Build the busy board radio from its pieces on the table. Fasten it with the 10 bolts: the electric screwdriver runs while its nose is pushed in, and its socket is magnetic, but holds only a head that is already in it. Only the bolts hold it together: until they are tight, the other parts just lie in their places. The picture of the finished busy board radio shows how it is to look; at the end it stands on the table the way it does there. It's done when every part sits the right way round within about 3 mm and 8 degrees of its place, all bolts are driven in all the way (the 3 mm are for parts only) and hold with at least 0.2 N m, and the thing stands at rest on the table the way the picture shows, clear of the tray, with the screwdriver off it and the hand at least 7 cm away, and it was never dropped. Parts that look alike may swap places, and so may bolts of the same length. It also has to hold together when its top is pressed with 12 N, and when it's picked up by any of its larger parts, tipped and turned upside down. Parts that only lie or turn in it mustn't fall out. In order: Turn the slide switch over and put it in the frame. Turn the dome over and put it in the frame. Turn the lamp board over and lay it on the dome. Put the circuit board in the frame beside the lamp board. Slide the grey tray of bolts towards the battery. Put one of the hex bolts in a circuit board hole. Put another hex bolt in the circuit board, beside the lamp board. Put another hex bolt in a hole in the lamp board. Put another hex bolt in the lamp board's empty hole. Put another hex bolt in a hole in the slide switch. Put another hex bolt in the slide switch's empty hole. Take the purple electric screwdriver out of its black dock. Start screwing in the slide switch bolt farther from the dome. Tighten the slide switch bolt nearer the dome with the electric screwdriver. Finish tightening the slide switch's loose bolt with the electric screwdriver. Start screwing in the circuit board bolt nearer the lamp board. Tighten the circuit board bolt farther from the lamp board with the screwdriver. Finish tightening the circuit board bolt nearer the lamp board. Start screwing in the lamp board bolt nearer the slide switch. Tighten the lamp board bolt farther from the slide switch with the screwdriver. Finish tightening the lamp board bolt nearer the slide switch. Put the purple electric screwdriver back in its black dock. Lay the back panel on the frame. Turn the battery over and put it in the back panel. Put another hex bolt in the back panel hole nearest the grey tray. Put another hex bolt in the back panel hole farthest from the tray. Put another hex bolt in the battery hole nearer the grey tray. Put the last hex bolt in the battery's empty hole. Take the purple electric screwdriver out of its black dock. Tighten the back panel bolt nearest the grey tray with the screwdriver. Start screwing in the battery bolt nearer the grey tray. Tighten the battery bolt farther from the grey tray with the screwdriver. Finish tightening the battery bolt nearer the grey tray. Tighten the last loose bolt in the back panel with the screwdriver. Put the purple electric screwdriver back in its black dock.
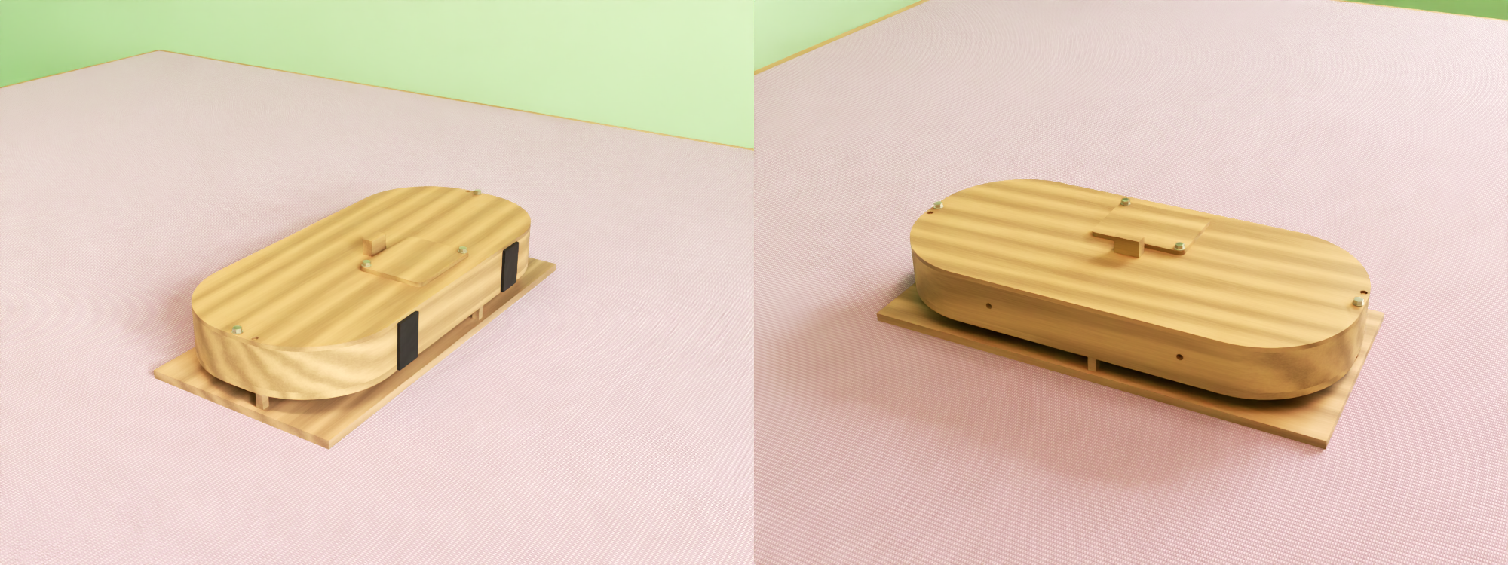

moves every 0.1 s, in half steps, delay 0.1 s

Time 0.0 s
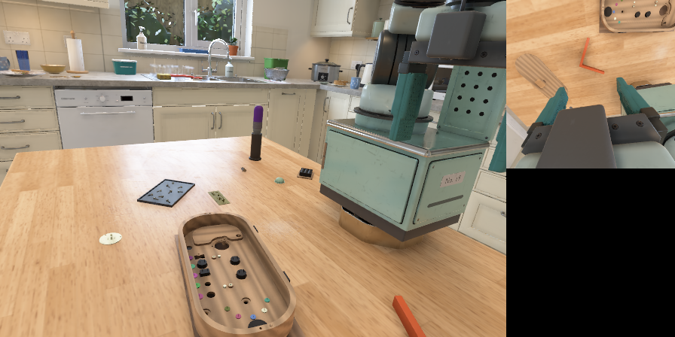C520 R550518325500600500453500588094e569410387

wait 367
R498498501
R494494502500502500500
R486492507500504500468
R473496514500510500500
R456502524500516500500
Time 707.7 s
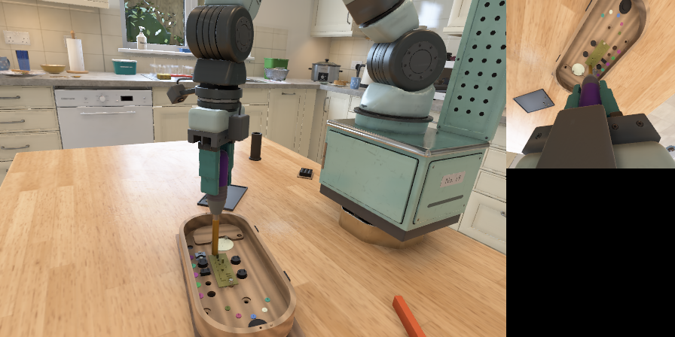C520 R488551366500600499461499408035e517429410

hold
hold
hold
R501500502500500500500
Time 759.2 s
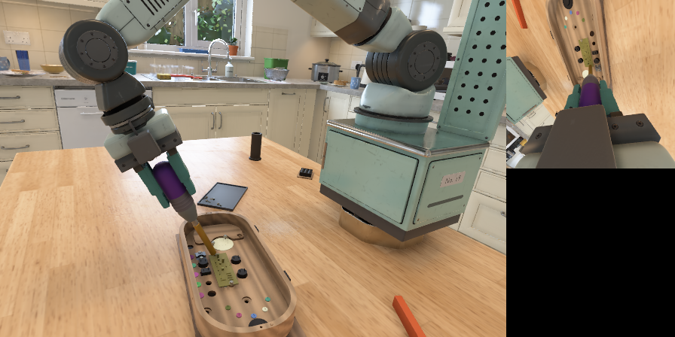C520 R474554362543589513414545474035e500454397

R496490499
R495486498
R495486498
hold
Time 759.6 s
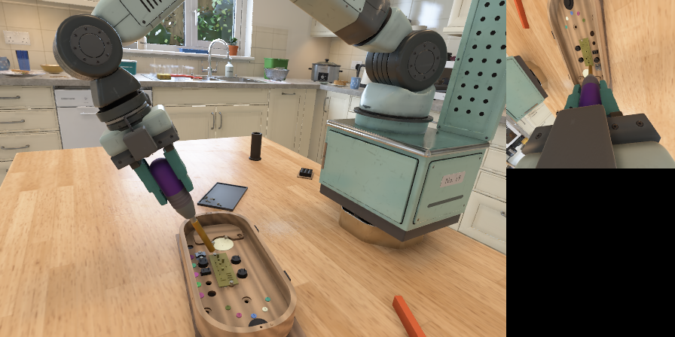C520 R473552362544589513415545475035e500454397

hold
hold
hold
hold
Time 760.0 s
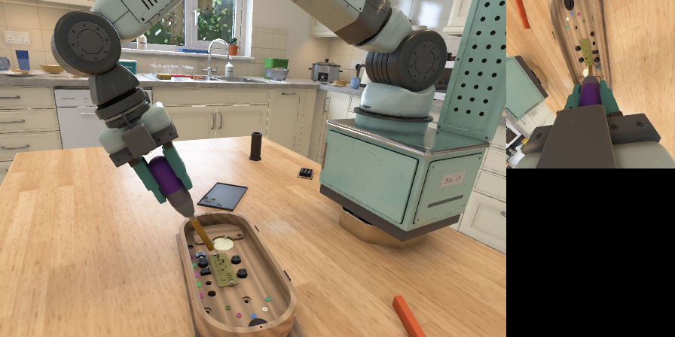C520 R473552362544589513415545475035e500454396

hold
hold
hold
hold
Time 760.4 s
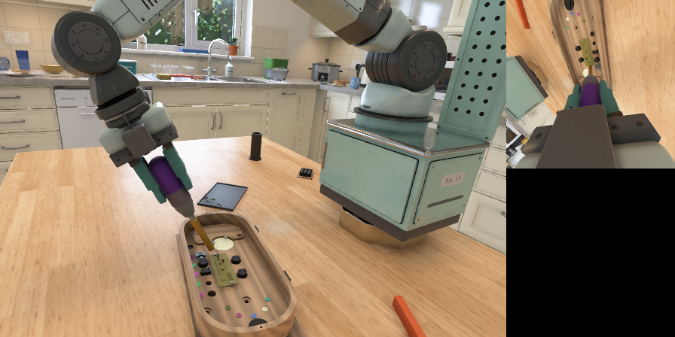C520 R473552362544589513415545475035e500454396

hold
hold
hold
hold
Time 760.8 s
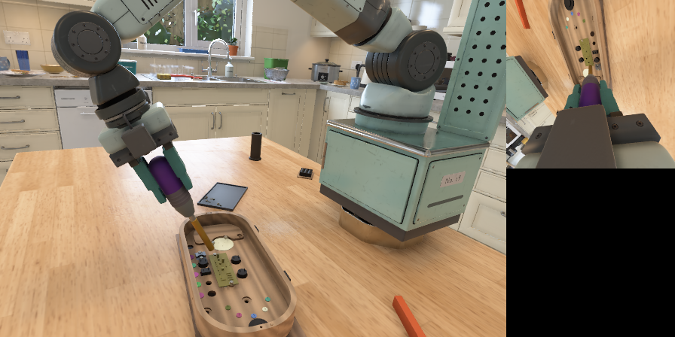C520 R473552362544589513415545475035e500454396

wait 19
R501498502
R503496503499500503500
R506492506498500507500
R515488512496500514500
R524486521497502520500
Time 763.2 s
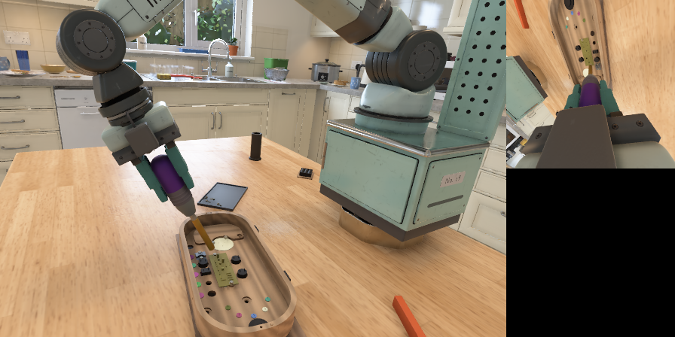C520 R474551362541590512414543474035e501452397

R533484528493504528500
R539482531491504535500
R540484530490506538500
R539488526491508535500
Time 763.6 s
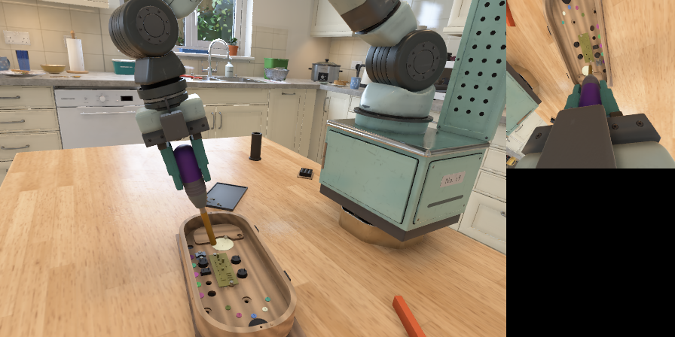C520 R480549367523597507406525475035e511436402

R532492525493510528500
R523494517495508521500
R512498511496504512500
R506500504498502507500
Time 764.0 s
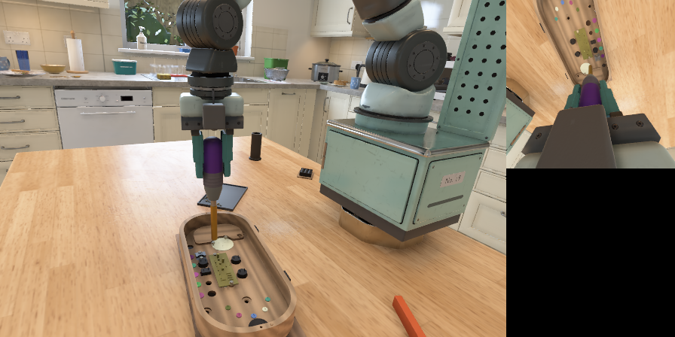C520 R486547372502600501402503480035e523424404

hold
hold
hold
hold
hold
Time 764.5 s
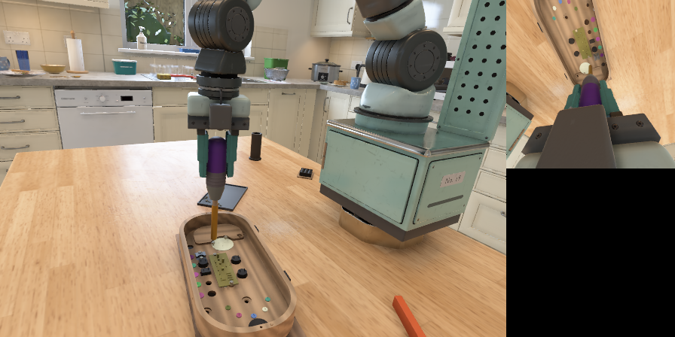C520 R487547373499600501402499481035e525423404

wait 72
R499500503
R498502505
R499504509
R499506509
R499506509
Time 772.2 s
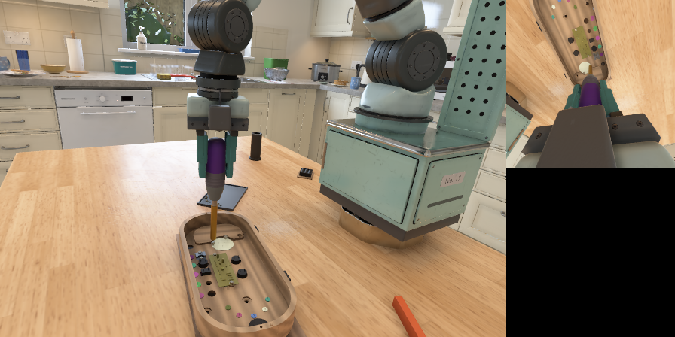C520 R487548374499600501402500481035e524424405

R498506507
R499504504
hold
R500500500
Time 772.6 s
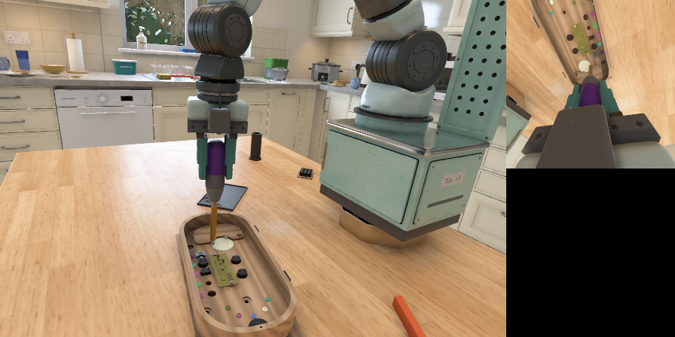C520 R487550375499600501402499481035e524424405

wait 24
R502498499
hold
R501500497
R500502500
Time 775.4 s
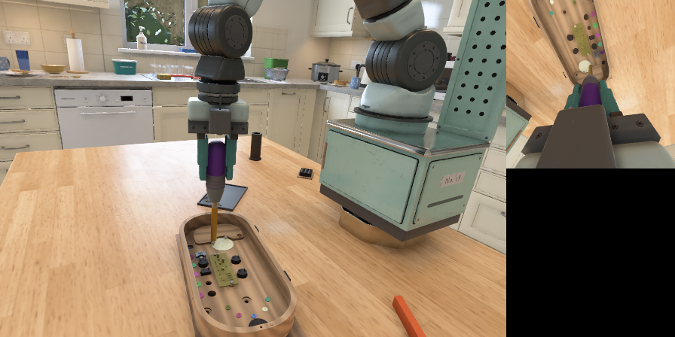C520 R487550375499600501402499481035e523424405

R500506500
R500506500
R500506500
hold
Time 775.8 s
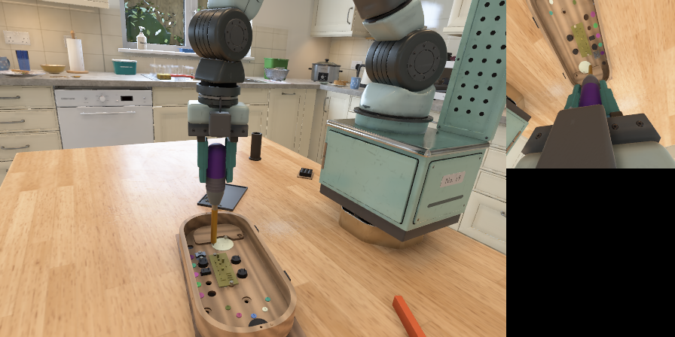C520 R487551375499600501402499481035e523425404

R500502500500498500500
R502500499499486498500
R501500502499472498500
R501500502499464498500
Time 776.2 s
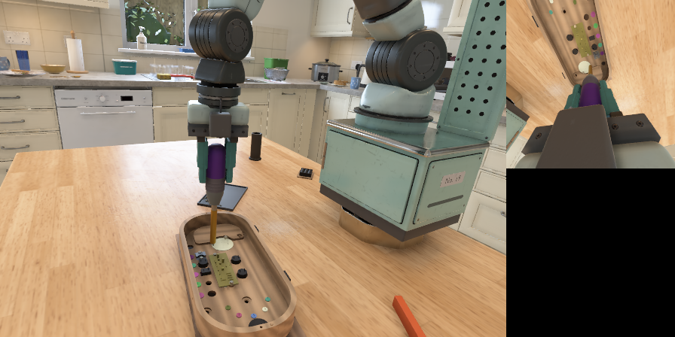C520 R487551375499600501403499477035e523425404

R499498498500464500500
R499498498500464500500
R500500500500464500500
R501500502500464500500
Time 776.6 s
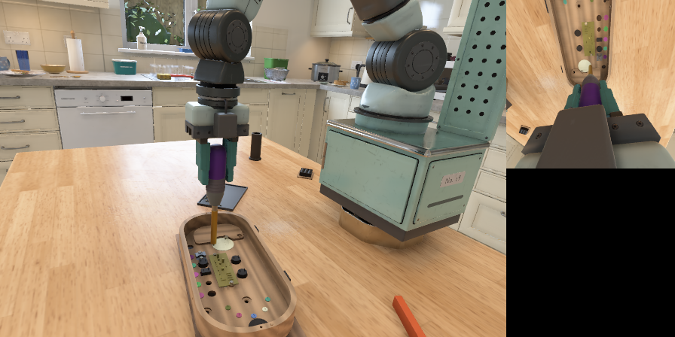C520 R487551375500600501412500453035e521425407

R503500501500466500500
R501500502500466500500
R501500502500464500500
R500502500500464500500
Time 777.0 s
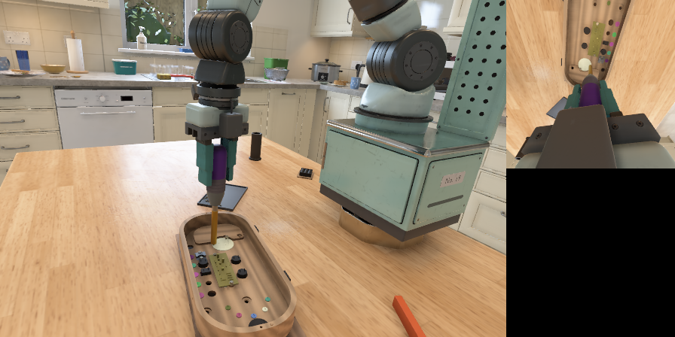C520 R487551375499600500426500433035e520426409

R500502500500464500500
R500500500500464500500
R500500500500462500500
R500500500500460500500
